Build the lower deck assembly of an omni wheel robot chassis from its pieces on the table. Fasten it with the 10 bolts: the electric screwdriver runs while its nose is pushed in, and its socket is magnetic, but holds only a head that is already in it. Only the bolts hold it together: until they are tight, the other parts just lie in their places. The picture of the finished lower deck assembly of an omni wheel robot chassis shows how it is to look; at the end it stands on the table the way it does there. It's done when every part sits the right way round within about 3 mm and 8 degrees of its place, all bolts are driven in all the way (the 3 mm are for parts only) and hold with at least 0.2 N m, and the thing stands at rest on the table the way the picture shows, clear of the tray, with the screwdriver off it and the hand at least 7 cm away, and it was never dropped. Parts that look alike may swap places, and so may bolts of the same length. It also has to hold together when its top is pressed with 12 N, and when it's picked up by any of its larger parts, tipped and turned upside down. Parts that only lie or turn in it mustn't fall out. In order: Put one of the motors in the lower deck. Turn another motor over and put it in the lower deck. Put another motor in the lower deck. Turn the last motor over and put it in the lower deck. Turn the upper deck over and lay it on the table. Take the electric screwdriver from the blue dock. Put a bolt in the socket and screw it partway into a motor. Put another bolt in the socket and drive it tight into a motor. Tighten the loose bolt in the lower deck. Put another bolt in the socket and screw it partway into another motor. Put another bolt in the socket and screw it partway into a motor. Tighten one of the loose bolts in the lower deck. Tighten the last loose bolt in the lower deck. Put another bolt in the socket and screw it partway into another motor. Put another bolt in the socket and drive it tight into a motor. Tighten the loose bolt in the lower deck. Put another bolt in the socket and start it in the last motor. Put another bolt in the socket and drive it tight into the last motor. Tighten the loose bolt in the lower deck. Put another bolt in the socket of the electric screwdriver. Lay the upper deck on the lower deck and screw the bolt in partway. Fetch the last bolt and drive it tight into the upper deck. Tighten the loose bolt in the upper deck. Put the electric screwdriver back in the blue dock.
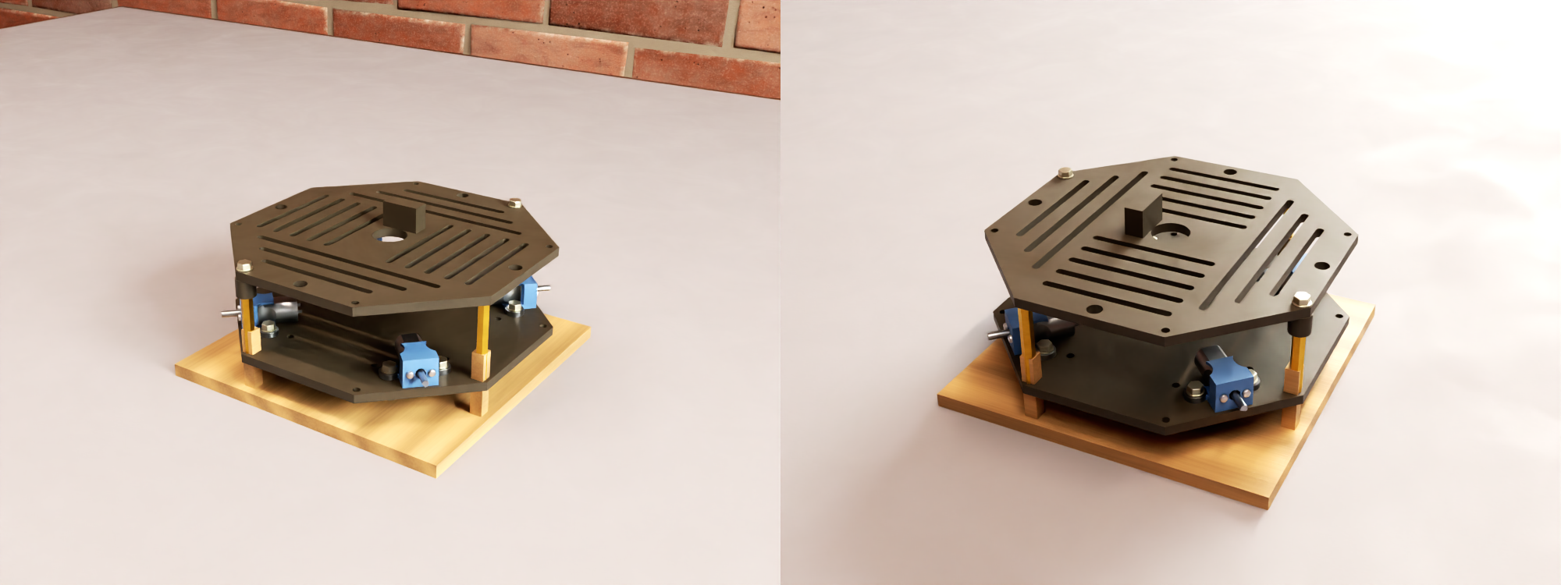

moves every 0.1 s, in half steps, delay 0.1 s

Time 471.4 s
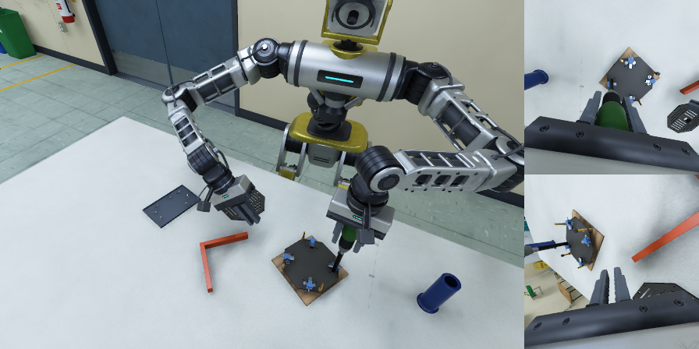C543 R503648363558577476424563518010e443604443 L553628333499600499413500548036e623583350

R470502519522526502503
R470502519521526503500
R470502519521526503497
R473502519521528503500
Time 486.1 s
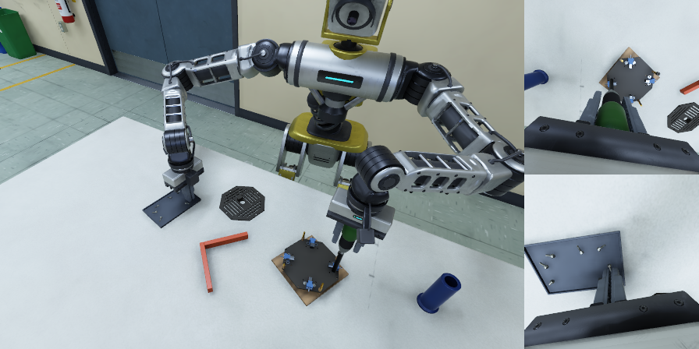C543 R452663396502600498559500581002e439596467 L553628333499600499413500548036e623586350

R514464488496484495500
R533468476491468492500
R552478464486456489500
R566488456484450488500
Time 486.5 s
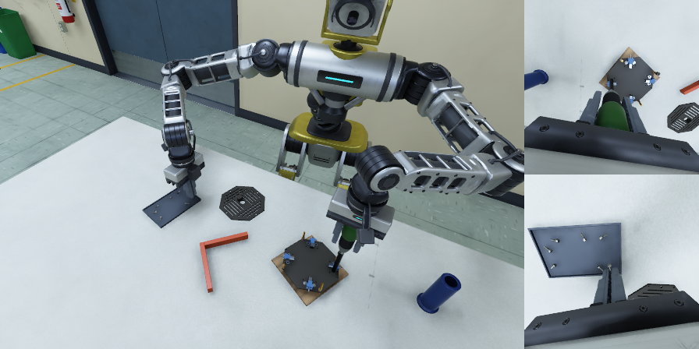C543 R457656392507600494545502589002e439596465 L553628333499600499413500548036e623586350

R571494452481446489500
R574494451477440488500
R574492451471436490500
R574492451467432492500
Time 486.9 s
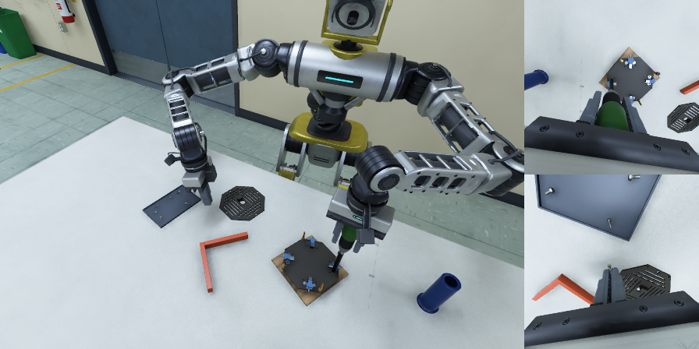C543 R471655383519597486509512599002e440601459 L553628333499600499413500548036e623586350

R574492451462426493500
R577492450455422494500
R575492452448422497500
R575492452443422501500
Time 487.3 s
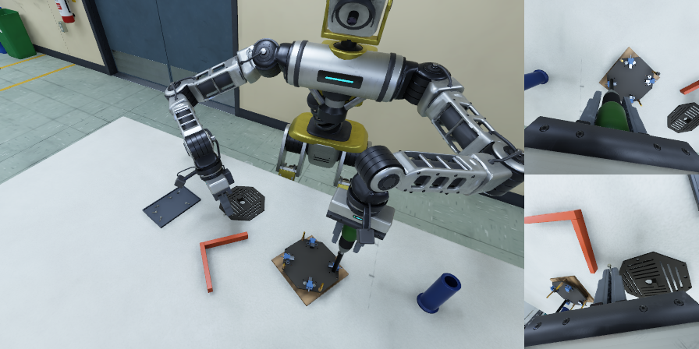C543 R488653372535590474457540581002e443607453 L553628333499600499413500548036e623586350

R575490452439424505500
R574488451433428506500
R574488451432434508500
R574490451433438511500
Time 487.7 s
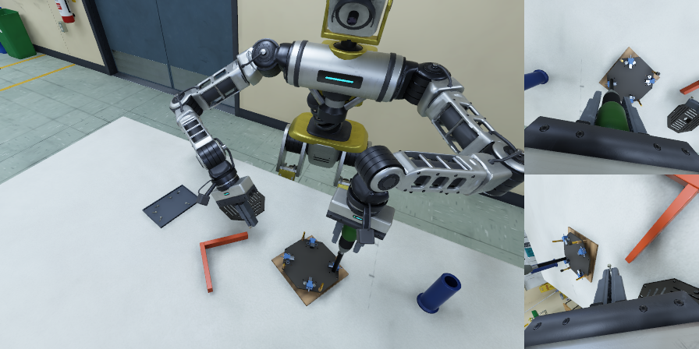C543 R505651361552576461424562520002e447614448 L553628333499600499413500548036e623586350

R573490453433446514500
R571488452434452512500
R571488452439460512500
R571490452442466514500
